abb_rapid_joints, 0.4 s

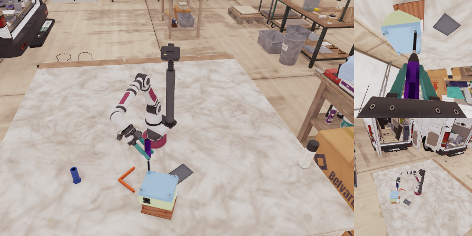R joints -14 20 86 20 90 -125, 367 269 339, -13 69 -71, -99 -17 1, 30. Camera 1042 869 1292, -65 -43 -63, -57 82 3
MoveAbsJ [-14.1,20.1,86.2,19.9,90.1,-125.3], vmax, fine, tool0;
g_MoveTo 30.1;

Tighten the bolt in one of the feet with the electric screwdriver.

MoveAbsJ [-14.0,20.4,87.1,20.5,89.0,-125.9], vmax, fine, tool0;
g_MoveTo 0.0;
